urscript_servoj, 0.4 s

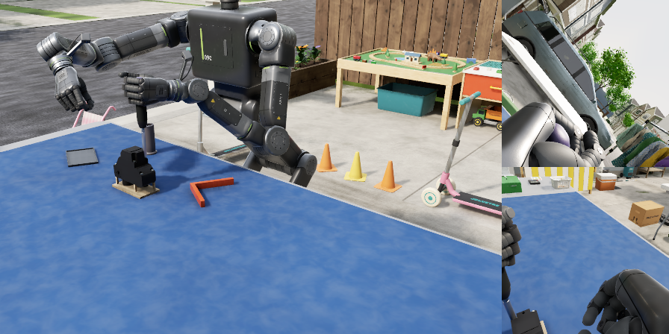R joints 79 14 -56 55 95 -73 -2, 595 10 997, -36 37 -85, 71 71 1, 0, tips 18 37 106, 18 57 108, 7 43 73, -10 40 66, -21 39 59. L joints 21 14 -19 120 -1 -33 106, 549 81 1084, 58 -81 11, -80 -58 -14, 0, tips 35 -63 103, 20 -36 69, 6 -35 69, -9 -31 64, -22 -33 58. Torso joints 272. Base. Camera 1397 1328 1423, -69 -62 -38, -66 75 0
servoj([1.3870, 0.2498, -0.9800, 0.9582, 1.6583, -1.2666, -0.0429]) # right
rq_move(255) # right
set_thumb([0.018, 0.037, 0.106]) # right
set_index([0.018, 0.057, 0.108]) # right
set_middle([0.007, 0.043, 0.073]) # right
set_ring([-0.010, 0.040, 0.066]) # right
set_little([-0.021, 0.039, 0.059]) # right
servoj([0.3701, 0.2418, -0.3301, 2.0963, -0.0117, -0.5808, 1.8584]) # left
rq_move(255) # left
set_thumb([0.035, -0.063, 0.103]) # left
set_index([0.020, -0.036, 0.069]) # left
set_middle([0.006, -0.035, 0.069]) # left
set_ring([-0.009, -0.031, 0.064]) # left
set_little([-0.022, -0.033, 0.058]) # left
set_torso([0.272])
set_base([0.000, 0.000, 0.0000])

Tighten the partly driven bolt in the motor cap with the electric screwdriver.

set_index([0.019, 0.056, 0.108]) # right
set_ring([-0.010, 0.040, 0.065]) # right
servoj([0.3715, 0.2443, -0.3308, 2.0977, -0.0101, -0.5857, 1.8574]) # left
set_thumb([0.035, -0.066, 0.102]) # left
set_index([0.021, -0.046, 0.056]) # left
set_middle([0.005, -0.045, 0.061]) # left
set_ring([-0.010, -0.041, 0.054]) # left
set_little([-0.022, -0.042, 0.048]) # left
set_base([0.000, 0.000, -0.0001])
